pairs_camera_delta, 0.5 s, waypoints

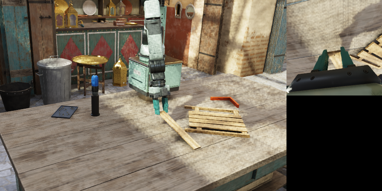R 89 76 1449, 11 99 13, 83 -16 53, 39. Camera 645, 4 -94 -35

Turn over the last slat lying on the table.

position x=-12 y=+49 z=+33 rotation rx=+12.0 ry=-2.3 rz=+8.1 grip=-6
